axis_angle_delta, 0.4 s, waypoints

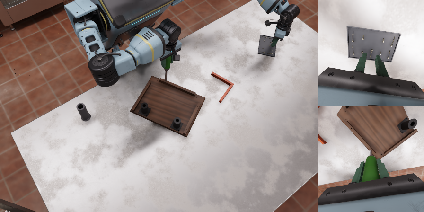R 376 -25 954, -1 0 -100, -1 -100 0, 34. L 519 630 799, 0 -1 -100, -54 84 0, 26. Base. Camera 986 -524 1961, -39 29 -88, 59 81 1

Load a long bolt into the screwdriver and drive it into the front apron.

right position: 0.0 0.0 -0.4; rotation: 0.97 -0.22 0.04 0.3; gripper: 0.0
left position: 0.0 0.0 0.0
base: 0.0 0.0 0.0
